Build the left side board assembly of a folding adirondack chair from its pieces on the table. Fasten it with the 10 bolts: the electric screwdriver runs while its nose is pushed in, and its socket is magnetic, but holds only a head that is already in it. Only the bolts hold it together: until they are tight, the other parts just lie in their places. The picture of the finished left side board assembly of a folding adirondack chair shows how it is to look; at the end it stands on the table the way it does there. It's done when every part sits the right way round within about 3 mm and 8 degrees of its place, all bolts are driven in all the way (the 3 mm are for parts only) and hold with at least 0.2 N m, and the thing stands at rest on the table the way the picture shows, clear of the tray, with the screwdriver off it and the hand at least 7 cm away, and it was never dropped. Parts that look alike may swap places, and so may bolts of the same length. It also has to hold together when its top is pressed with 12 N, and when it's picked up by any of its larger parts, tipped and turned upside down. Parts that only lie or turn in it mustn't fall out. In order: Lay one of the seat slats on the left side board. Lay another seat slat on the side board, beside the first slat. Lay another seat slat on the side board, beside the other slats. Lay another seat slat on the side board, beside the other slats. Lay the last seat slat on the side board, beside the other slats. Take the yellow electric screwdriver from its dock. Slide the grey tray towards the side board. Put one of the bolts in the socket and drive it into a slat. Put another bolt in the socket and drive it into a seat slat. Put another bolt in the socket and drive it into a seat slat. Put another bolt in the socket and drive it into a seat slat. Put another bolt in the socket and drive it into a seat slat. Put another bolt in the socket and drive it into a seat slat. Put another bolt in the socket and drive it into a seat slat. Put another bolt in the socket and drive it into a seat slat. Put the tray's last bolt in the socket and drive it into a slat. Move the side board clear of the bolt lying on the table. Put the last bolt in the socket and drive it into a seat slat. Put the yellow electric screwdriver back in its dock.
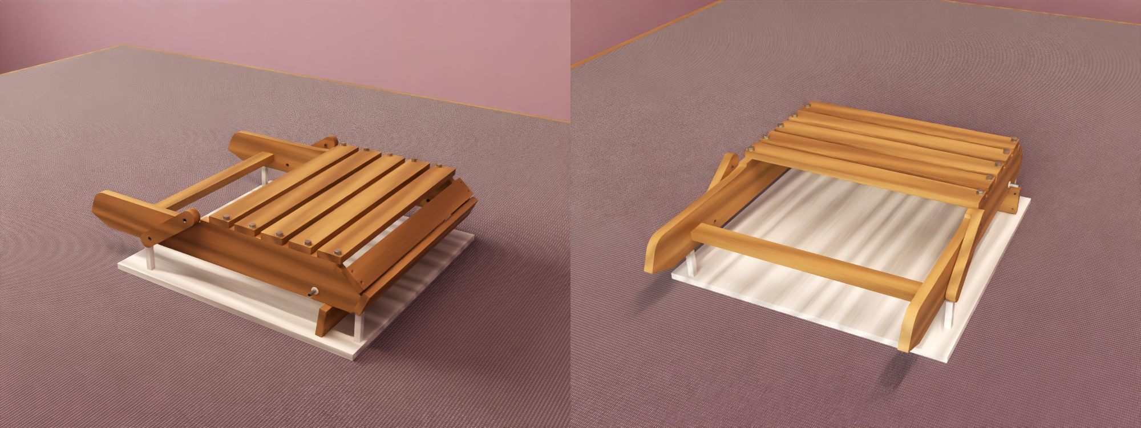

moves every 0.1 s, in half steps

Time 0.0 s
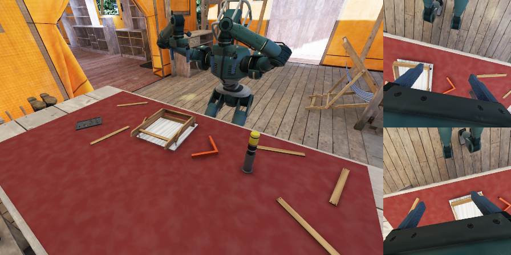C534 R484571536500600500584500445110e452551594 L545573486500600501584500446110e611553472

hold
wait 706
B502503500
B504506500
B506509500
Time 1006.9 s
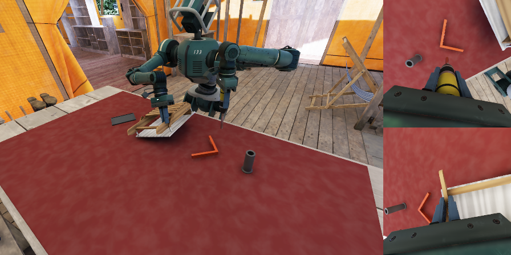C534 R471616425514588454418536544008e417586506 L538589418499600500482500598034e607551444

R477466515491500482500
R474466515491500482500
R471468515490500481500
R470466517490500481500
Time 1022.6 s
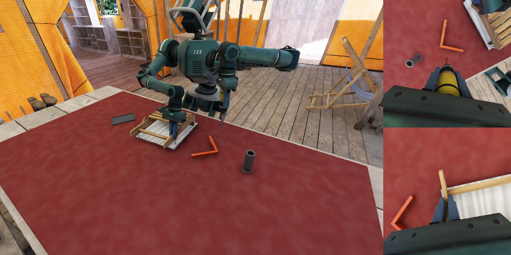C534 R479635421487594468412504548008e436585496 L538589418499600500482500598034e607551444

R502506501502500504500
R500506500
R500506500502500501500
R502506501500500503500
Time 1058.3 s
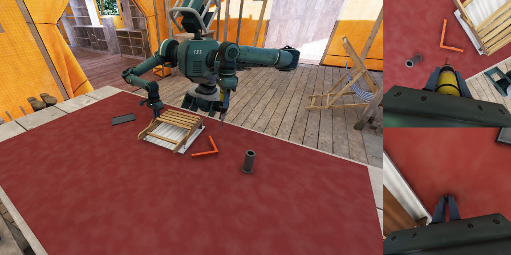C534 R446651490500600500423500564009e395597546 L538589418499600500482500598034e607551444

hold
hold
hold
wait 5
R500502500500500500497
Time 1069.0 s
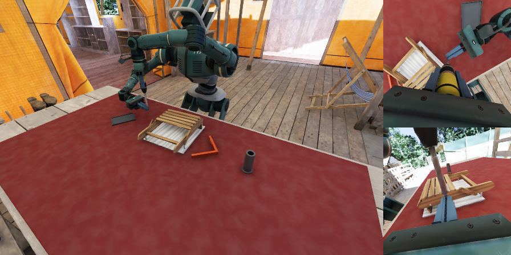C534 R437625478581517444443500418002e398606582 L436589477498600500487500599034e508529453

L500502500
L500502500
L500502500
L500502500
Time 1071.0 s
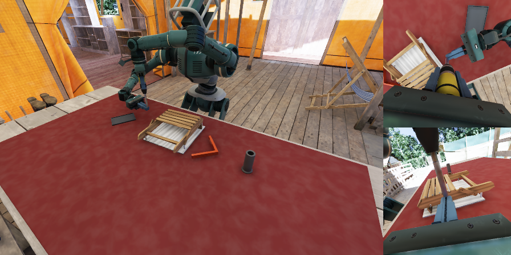C534 R437625478581517444443500418002e398606582 L436590477498600500474500597034e508529453

hold
hold
hold
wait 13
R500502500500498500514
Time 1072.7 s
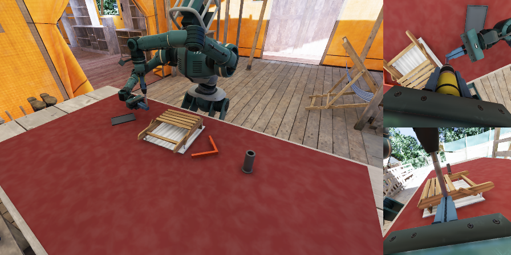C534 R437625478581516444443500418002e398606582 L436590477499600500475500597034e508529453

R500502500500498500508
hold
hold
L500498500
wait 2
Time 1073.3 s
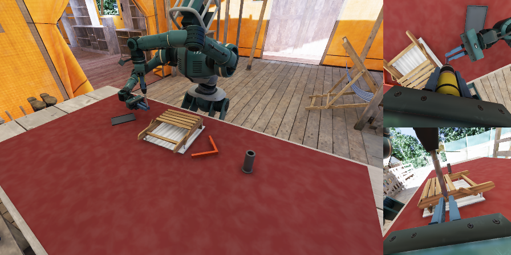C534 R437625478582516445444500417010e398606582 L436590477498600500475500597034e508529453

R497500503
R495498506
R488498508 L505498494e506492500
R482498511 L512498486500502500500
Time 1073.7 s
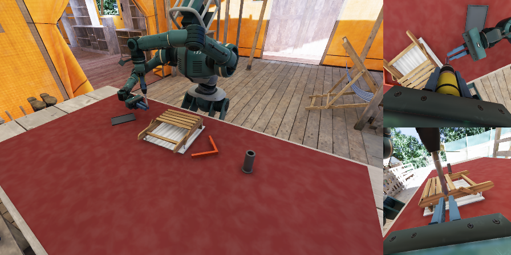C534 R435625479582517445444500417010e398605582 L437590476499600500475500597034e508529453

R479500516 L523500473500504500500
R479500516 L535504462500504500500
R482502511 L546506449500506500500
R489502507 L552506442500506500500
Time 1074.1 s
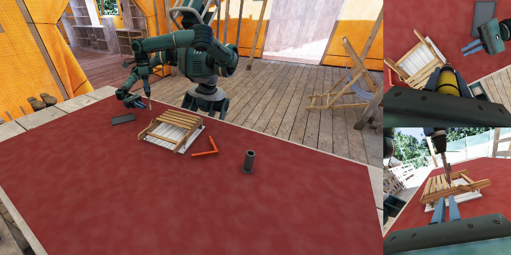C534 R431625482582517445444500417010e398604585 L445591468498600500479500598034e515528447

L548508446500506500500
L538512459500504500500
L522512474
L510512488
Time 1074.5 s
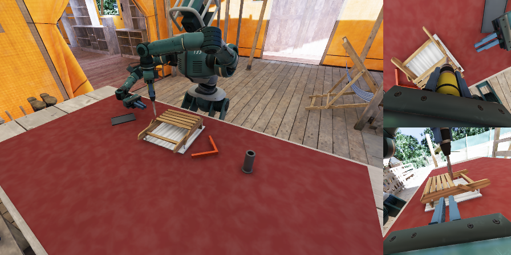C534 R431625482582517445444500417010e398604585 L451594460498600500481500598034e524530441

L503508497
L501506498
hold
hold
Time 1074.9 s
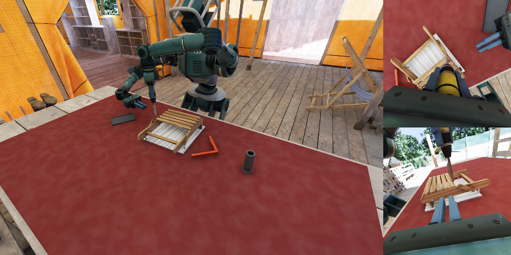C534 R431625482582516445444500417010e398604585 L452596459498600500481500598034e524530441

hold
hold
hold
L500498500500502500500
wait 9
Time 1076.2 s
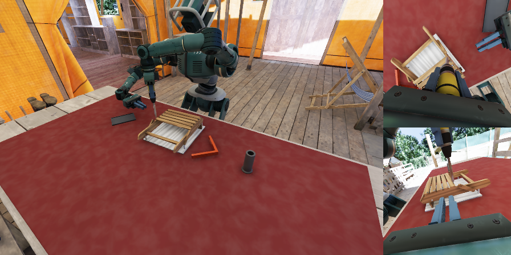C534 R431625482582516445444500417010e398604585 L452596459498600500482500598034e524530440

hold
hold
hold
hold
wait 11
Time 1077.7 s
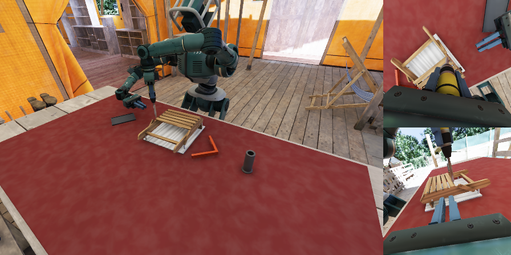C534 R431625482582516445444500417010e398604585 L452596459498600500482500598034e524530440

hold
hold
hold
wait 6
L500502500
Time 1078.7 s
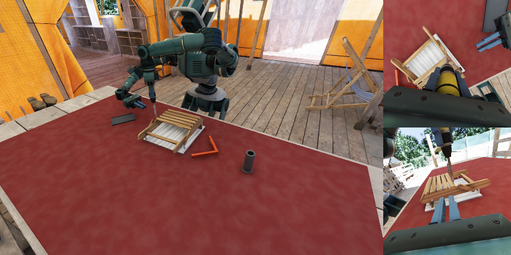C534 R431625482582516445444500417010e398604585 L452596459498600500482500598034e524530440

L498504499
L498506499
L500504500
L502504501
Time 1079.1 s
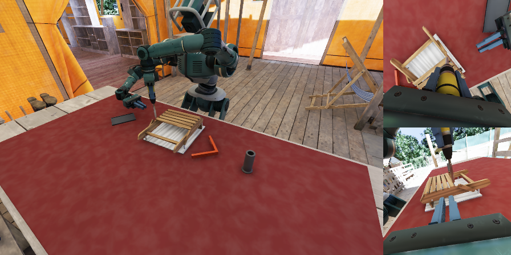C534 R431625482582516445444500417010e398604585 L451597459498600500482500598034e524531440

L500502500
hold
hold
L500498503
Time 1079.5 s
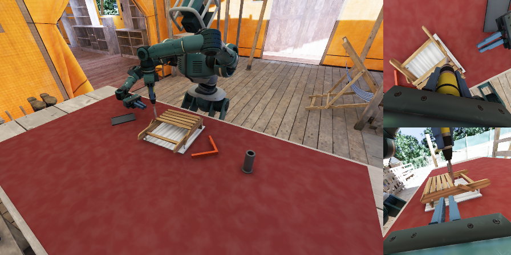C534 R431625482582516445444500417010e398604585 L451597459499600500482500598034e524531440

hold
L497498503
L497498500
L498498499
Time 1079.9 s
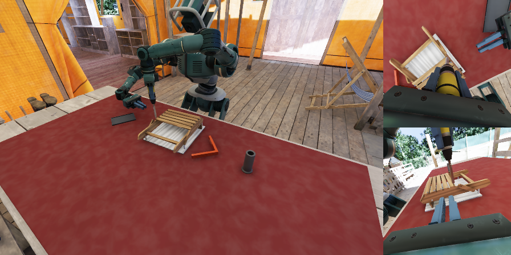C534 R431625482582516445444500417010e398604585 L451597460499600500482500598034e523531440

L501498496
L503498497
hold
L502498501
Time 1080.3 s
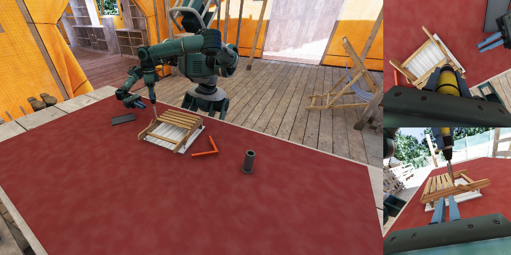C534 R431625482582516445444500417010e398604585 L451597459498600500482499598034e524531440

L502498501499500502500
L502500501
hold
hold
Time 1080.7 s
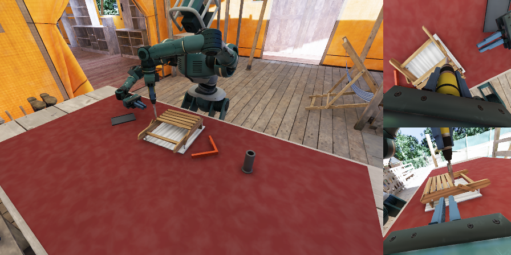C534 R431625482582516445444500417010e398604585 L452598459498600500482500598034e524531440

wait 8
L499500502
L499502502
L500506500
L500508500
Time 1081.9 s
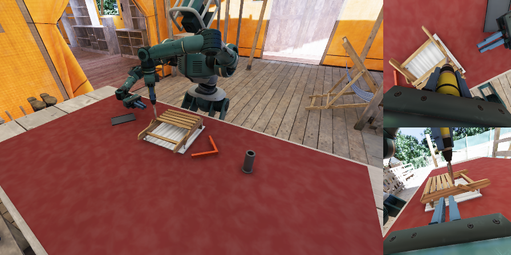C534 R431625482582516445444500417010e398604585 L452599459498600500482500598034e524531440

L498508499
L498506499
L498510499
L498512499
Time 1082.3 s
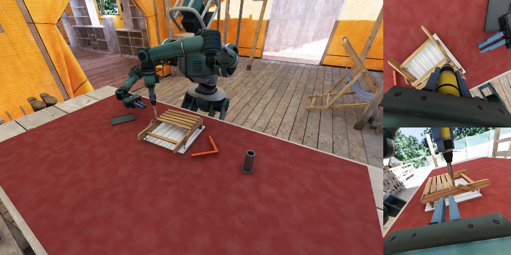C534 R431625482582517445444500417010e398604585 L451599459498600500482500598034e523532440

hold
L500510500
hold
hold
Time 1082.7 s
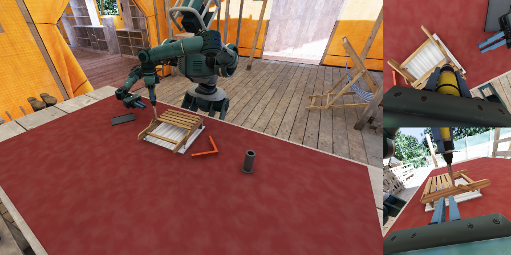C534 R431625482582517445444500417010e398604585 L452600460498600500482500598034e523532440

hold
hold
hold
hold
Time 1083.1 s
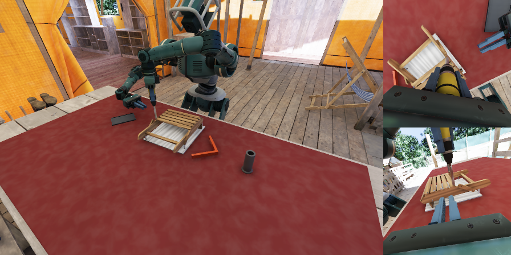C534 R431625482582516445444500417010e398604585 L452600459498600500482500598034e523532440

hold
hold
hold
hold
